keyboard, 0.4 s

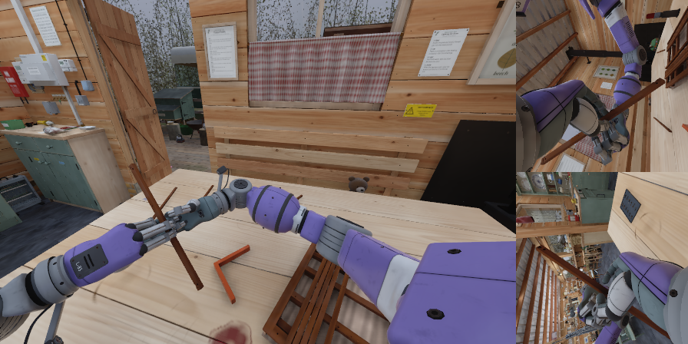R -211 257 283, -34 -41 -85, -82 58 5, 13, tips 18 27 106, 18 67 108, 6 44 73, -10 40 66. L -195 277 270, 31 36 88, -80 60 4, 7, tips 16 -37 124, 23 -59 125, 6 -59 124, -10 -43 55. Base. Head -38 26. Camera 531, 0 44 90, 100 0 0

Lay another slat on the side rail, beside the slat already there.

R> d16 f16 w32 i1 e1 x1 L> x7
